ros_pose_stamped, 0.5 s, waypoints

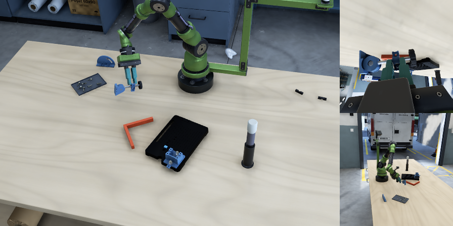R 167 -254 98, 61 27 -75, -57 80 -17, 16. Camera 1487 334 1287, -68 -22 -70, -26 97 -5
pose: {position: {x: 0.1672, y: -0.2540, z: 0.0979}, orientation: {x: -0.315, y: 0.880, z: 0.028, w: 0.354}}
gripper: {position: 0.0156}

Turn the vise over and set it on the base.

pose: {position: {x: 0.2491, y: -0.1474, z: 0.1078}, orientation: {x: -0.441, y: 0.883, z: -0.114, w: 0.114}}
gripper: {position: 0.0000}
